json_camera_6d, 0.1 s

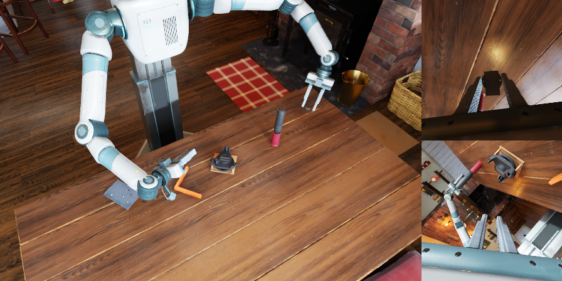R -85 51 1271, 53 -45 72, -75 14 64, 22. L 513 -179 1603, -23 84 49, 88 40 -27, 47. Base. Camera 1220, -2 -66 -75
{"right": {"position": [-0.085, 0.051, 1.271], "rotation": [0.388, 0.883, 0.263, -0.755, 0.141, 0.641], "gripper": 0.022}, "left": {"position": [0.513, -0.179, 1.603], "rotation": [0.426, -0.366, 0.828, 0.876, 0.397, -0.275], "gripper": 0.047}, "base": [0.000, 0.000, 0.000]}

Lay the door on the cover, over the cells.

{"right": {"position": [-0.073, 0.040, 1.281], "rotation": [0.421, 0.876, 0.236, -0.737, 0.178, 0.652], "gripper": 0.022}, "left": {"position": [0.467, -0.188, 1.553], "rotation": [0.358, -0.295, 0.886, 0.884, 0.413, -0.220], "gripper": 0.037}, "base": [0.000, 0.000, 0.000]}
